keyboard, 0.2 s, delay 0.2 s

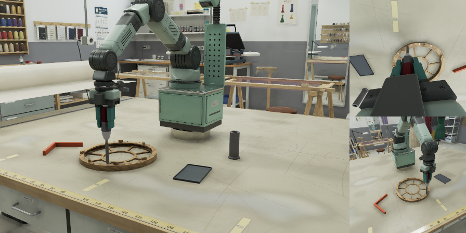R -244 291 1195, 0 100 0, -94 0 34, 32. Camera 465, 0 22 98, 100 0 0

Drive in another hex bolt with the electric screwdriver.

> d1 f1 s1 x32
